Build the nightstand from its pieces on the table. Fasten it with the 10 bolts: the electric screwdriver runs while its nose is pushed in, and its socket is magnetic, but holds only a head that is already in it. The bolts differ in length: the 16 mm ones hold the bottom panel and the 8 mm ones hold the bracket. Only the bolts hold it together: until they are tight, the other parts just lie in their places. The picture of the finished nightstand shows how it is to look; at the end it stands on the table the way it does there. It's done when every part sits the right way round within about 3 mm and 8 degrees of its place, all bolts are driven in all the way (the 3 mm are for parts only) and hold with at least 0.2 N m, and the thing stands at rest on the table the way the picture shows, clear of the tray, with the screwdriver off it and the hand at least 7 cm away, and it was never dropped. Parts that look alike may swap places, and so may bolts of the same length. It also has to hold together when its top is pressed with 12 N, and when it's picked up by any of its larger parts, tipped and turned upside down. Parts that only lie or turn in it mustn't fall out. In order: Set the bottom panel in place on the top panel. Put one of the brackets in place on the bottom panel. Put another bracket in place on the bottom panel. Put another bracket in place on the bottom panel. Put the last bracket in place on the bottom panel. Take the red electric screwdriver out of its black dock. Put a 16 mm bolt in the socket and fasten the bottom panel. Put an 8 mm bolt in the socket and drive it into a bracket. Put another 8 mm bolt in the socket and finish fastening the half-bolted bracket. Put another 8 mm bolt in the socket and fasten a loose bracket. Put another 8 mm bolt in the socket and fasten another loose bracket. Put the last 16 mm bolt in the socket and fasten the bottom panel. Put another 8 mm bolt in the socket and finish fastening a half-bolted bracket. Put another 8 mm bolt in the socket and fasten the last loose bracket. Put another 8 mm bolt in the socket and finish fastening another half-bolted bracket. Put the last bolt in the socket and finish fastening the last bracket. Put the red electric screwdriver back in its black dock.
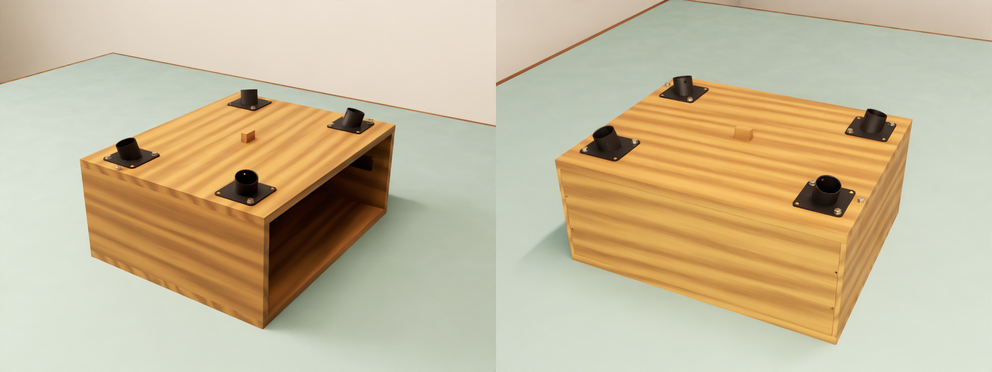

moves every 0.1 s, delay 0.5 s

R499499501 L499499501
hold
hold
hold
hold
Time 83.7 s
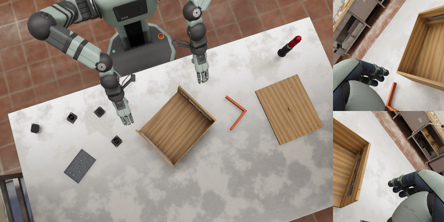C581 R462782293500600500531500405081t513490603i518589604m503589605r489590602e402707353 L536774334500600500470500595080t513510603i518411604m503411605r489410602e555705418

hold
hold
hold
hold
hold
R500500501
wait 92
Lm500501500
Li498500500m500513500r500507501
Li497500500m500540488r500532497
Li496500500m501547471r501553476
Li497500500m502537460r502548460
Li498500500m502517468r502525458
Lr501506474
Lr501499490
Lm500500498r500500496
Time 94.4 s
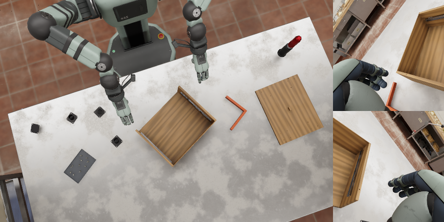C581 R462782293500600500531500405081t513490603i518589604m503589605r489590602e402707353 L536774334500600500470500595074t513510603i516411604m503437601r489429602e555705418

Lm500500499
hold
hold
hold
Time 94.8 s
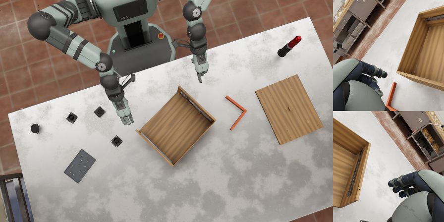C581 R462782293500600500531500405081t513490603i518589604m503589605r489590602e402707353 L536774334500600500470500595060t513510603i513411604m505463564r492466558e555705418

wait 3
L501500501t500498501i500502501
L505502502t500495501i500505501
L511505503500499500500t500492501i499508500
L520510504500498500500t500490497i500510495
L529515504500497500500t500490493i500510490
L537518505499496500500i500510487
L542520506499495499500i500509491
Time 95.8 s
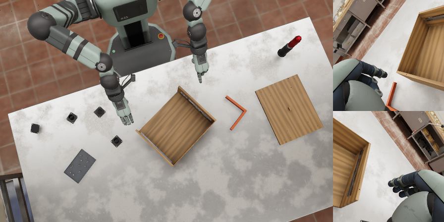C581 R462782293500600500531500405081t513490603i518589604m503589605r489590602e402707353 L537774334500600500470500595059t513510603i513412604m505463562r492466555e555705418

L543521506499495499500t495505494i500510495
L543521506500496500500t497505491i501510499
L543521506500496500500t499501488i501505500
L543521506499495499500t500496491i501505500e518523506
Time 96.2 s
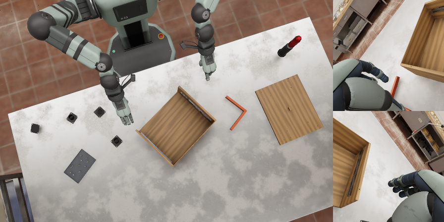C581 R462782293500600500531500405081t513490603i518589604m503589605r489590602e402707353 L547779335500600500467500594038t514495603i513426598m505463562r492466555e559708419

L543521505499495499500t500492494
L544521506500496500500t501490497
L544521506500496499500t501491499i499500500
L543522506499495499500t500495499i501507498m500500499r500500499
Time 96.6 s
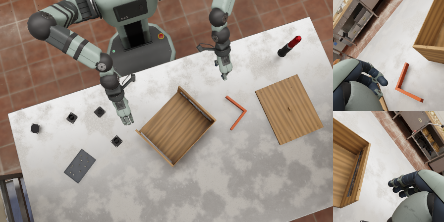C581 R462782293500600500531500405081t513490603i518589604m503589605r489590602e402707353 L563787336500600499461501592031t513494600i513436591m505463562r492466555e568716423

L543521506499495500500t500489497i502514494m500500497r500500498
L543520506499496500500t501482493i504520489r500500497
L542520505499496499500i503513493m500500497
L543521505500495499500t501505502i498488505m500500502r500500502
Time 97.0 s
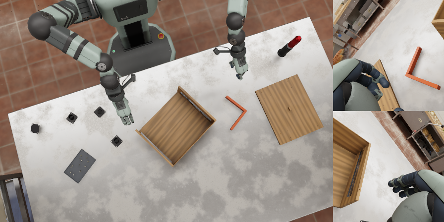C581 R462782293500600500531500405081t513490603i518589604m503589605r489590602e402707353 L585798338501600499455501589021t513486591i514441591m505463562r492466555e575725426

L542521505500495499500t500511503i497484507m500500503
L541520505499496499500t500511504i496485507
L537517505499496499500
L531514505
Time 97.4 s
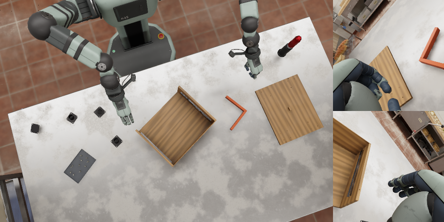C581 R462782293500600500531500405081t513490603i518589604m503589605r489590602e402707353 L604807340501600498449502586000t514472587i517457584m505463560r492466553e579733427

L521509503499498500500
L512505502
L504501501500499499500
hold
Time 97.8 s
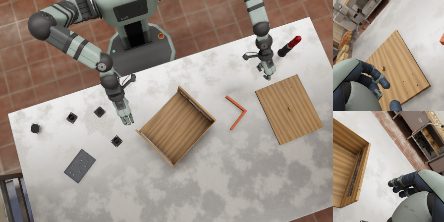C581 R462782293500600500531500405081t513490603i518589604m503589605r489590602e402707353 L623817342502600498443503582013t514479590i515443591m505463562r492466555e581739423

hold
hold
hold
hold
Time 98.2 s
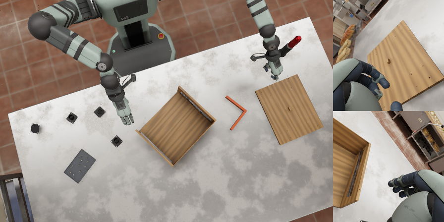C581 R462782293500600500531500405081t513490603i518589604m503589605r489590602e402707353 L631821343501600497441503581015t514480590i514442592m505463562r492466556e582743420

hold
B500503498
B500511493
B501522487
B502533481
L503502502 B502542475
